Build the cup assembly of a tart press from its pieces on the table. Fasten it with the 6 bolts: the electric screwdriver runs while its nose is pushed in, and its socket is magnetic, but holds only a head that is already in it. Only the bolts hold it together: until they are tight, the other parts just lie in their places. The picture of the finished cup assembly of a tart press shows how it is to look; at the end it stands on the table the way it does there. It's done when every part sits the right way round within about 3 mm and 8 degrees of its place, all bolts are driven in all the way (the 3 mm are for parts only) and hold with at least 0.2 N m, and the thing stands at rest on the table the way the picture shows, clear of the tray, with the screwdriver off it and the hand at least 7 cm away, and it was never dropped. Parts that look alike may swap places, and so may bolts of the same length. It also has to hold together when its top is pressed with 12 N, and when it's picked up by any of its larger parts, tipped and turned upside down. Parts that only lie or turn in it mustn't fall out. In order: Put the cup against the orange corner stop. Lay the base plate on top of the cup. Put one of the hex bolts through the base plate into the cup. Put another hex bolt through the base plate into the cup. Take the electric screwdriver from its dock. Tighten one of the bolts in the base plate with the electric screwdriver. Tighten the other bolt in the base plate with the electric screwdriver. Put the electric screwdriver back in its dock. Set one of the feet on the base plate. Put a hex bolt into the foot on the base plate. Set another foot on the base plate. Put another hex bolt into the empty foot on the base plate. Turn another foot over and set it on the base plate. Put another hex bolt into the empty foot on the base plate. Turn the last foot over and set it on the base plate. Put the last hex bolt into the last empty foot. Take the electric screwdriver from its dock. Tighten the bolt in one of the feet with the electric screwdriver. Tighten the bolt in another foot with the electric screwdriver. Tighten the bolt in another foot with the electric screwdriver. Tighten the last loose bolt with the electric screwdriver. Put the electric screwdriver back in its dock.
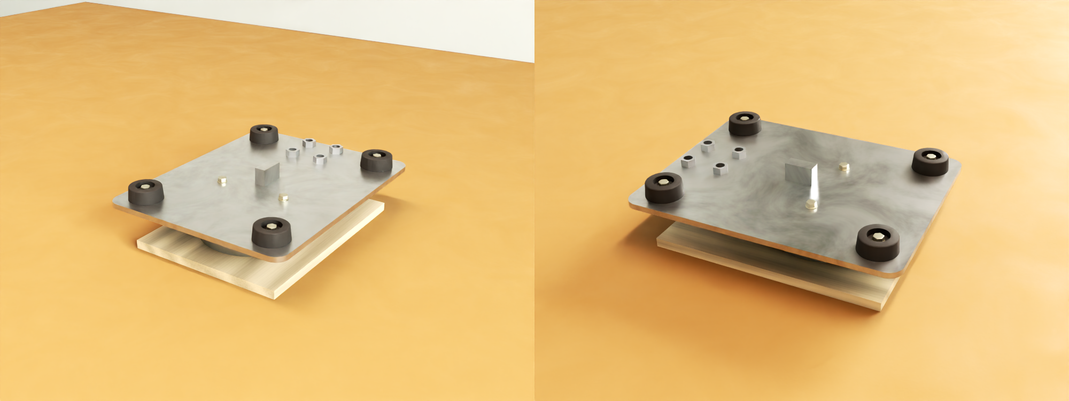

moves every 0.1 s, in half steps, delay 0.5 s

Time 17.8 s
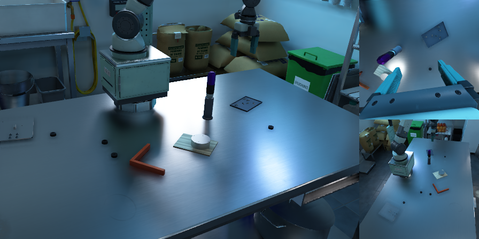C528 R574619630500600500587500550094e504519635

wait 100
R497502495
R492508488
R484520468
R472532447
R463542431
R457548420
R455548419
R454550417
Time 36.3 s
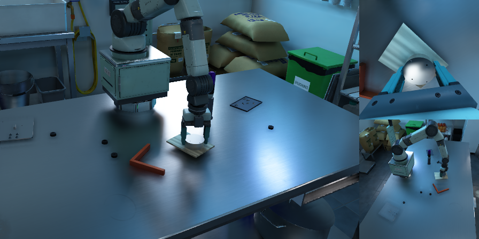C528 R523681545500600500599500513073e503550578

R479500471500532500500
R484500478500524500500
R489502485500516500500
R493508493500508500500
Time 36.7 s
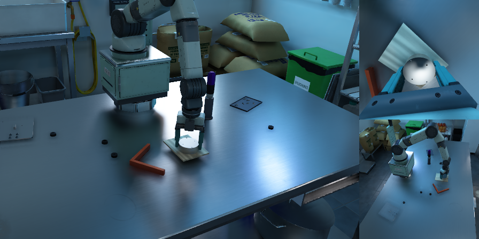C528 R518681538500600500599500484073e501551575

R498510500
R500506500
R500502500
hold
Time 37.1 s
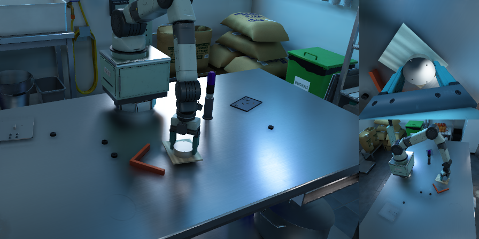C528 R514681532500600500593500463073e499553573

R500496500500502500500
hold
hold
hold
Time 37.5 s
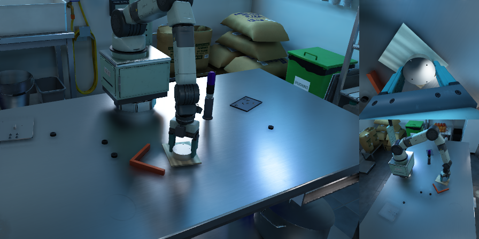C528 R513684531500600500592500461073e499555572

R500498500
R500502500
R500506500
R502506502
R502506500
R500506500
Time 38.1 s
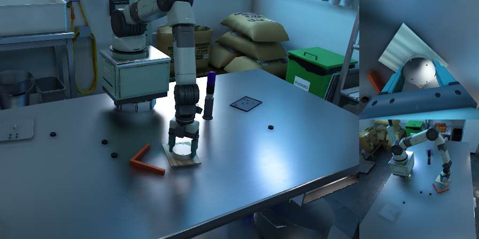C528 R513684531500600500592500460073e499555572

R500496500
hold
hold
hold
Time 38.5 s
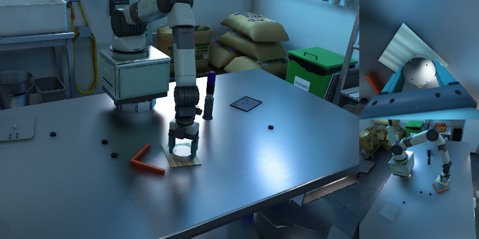C528 R513685532500600500592500460073e500556571

hold
hold
hold
R500500500500500500521
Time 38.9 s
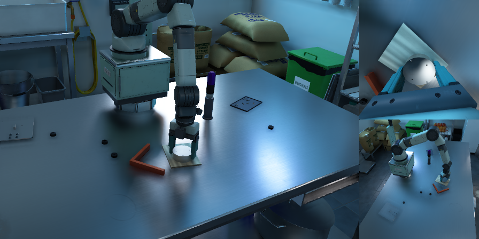C528 R513685532500600500592500460073e500556571

hold
hold
hold
hold
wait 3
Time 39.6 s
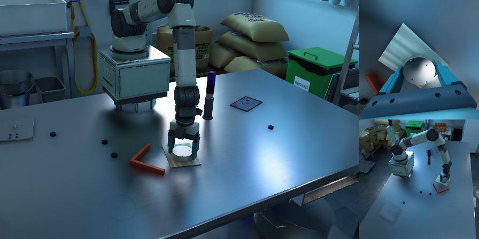C528 R513685532500600500592500460087e500556571

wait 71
R500498500
R500492500
R498482500
R494472501500498500500
R483466505
R462462508500496500500
R440458514500492500500
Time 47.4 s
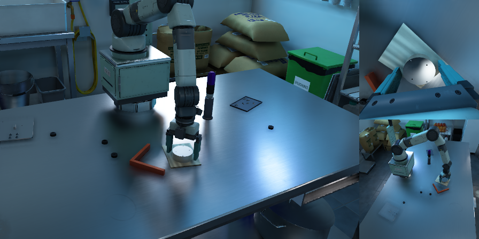C528 R513685532500600500592500460094e500556571

R421454516500490500500
R410454520502488500500
R408458522502488500500
R408460520500490500500
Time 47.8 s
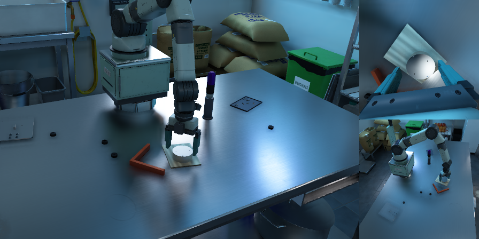C528 R511680532500600499592500461094e498551573

R406462519500490500500
R406464519502488502500
R402466520502488502500
R402470520500488500500
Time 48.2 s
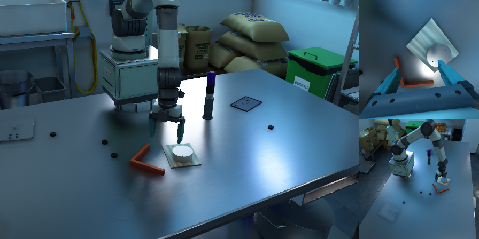C528 R495670536500600500595500468094e486540574

R402474520500488500500
R401476522502488500500
R401478522502488500500
R397482524500488500500
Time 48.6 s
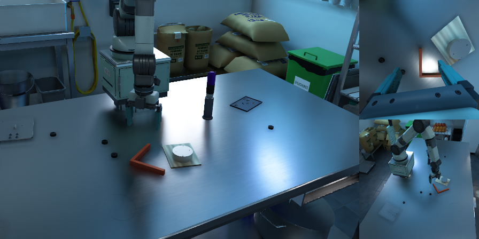C528 R475662540500600500597500477094e471530577

R397486524500488502500
R397490524500488502500
R397494522500488500500
R396498521500488500500
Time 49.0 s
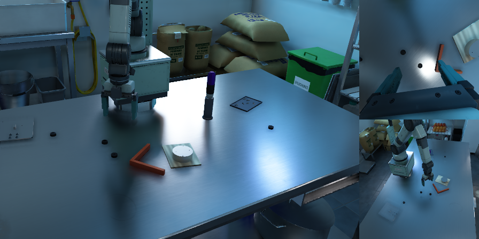C528 R453656545500600500599500486094e455524581

R396502521500486500500
R399504524500486500500
R397506524502488502500
R397510522502488502500
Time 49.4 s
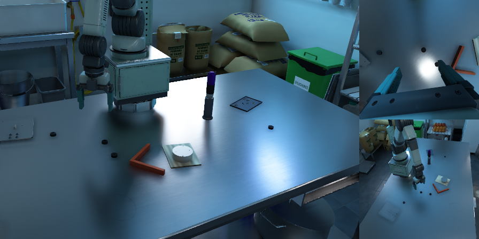C528 R431652551500600500600500495094e440521586

R402516520500488500500
R401520522500488500500
R399520522500488502500
R400522520500488502500
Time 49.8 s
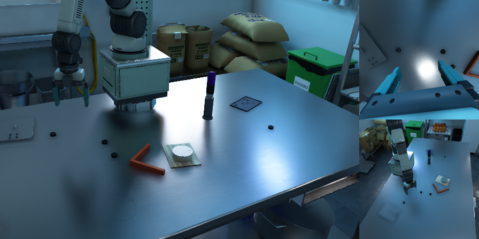C528 R408652556500600499600500505094e424522591

R404528519500488500500
R406532521500490500500
R410534520500490502500
R421534518500490502500
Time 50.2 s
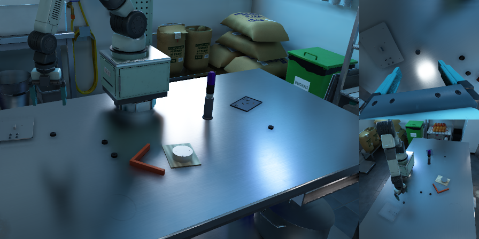C528 R386656561500600500599500515094e410526594

R440532514500492500500
R459530510
R481528504500498502500
R494520501
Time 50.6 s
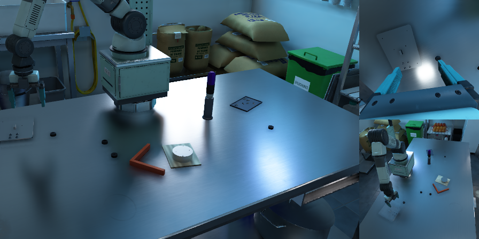C528 R364661566500600500597500523094e396535598

R498512500
hold
hold
hold
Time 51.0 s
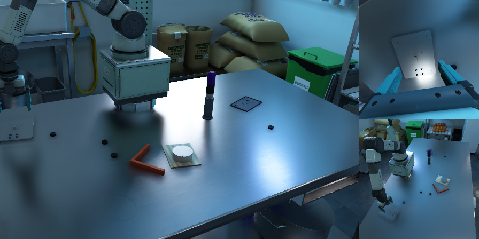C528 R351669569500600500596500529094e386544601

hold
hold
hold
hold
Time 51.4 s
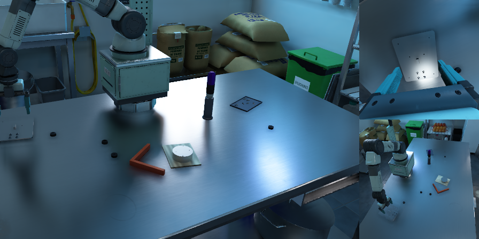C528 R350672569499600500596501530094e385546600

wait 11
R500502500500500500460
R500506500500500500460
R498512498500500500460
R497530495500500500460
R495550495500498500463
R495556497
R496548497
R498532498
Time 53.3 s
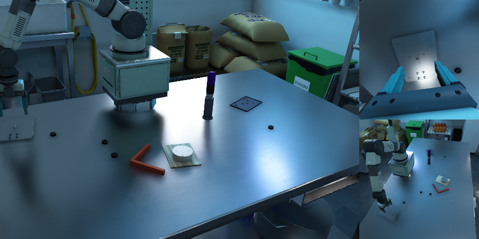C528 R350673569499600500596501530070e385546600

R500514500
R500506502
hold
R500500500
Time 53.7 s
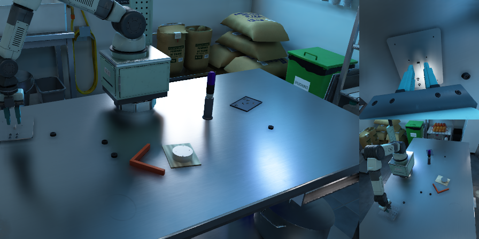C528 R349683568500600500595500530026e382554597

hold
hold
hold
R500502500
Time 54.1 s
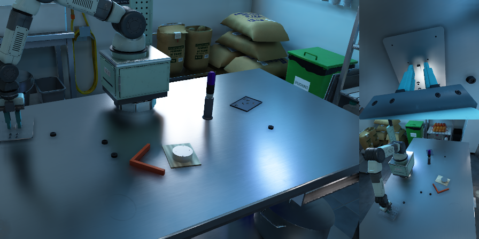C528 R348686568499600500595501530026e380557596

R500504500
R500506500
R500506500
R500504500
R498504500
R498506500
R500500500
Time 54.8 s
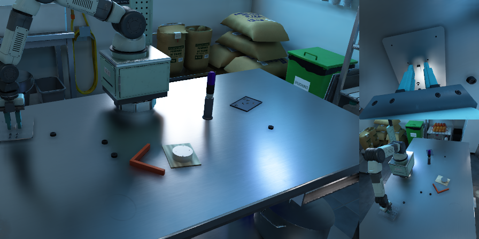C528 R349687568499600500595501530026e380558596

hold
hold
hold
hold
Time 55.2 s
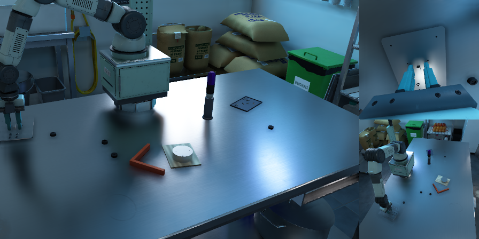C528 R349687568500600500595500530026e380558595

hold
hold
R498500500500500500474
hold
R500500500
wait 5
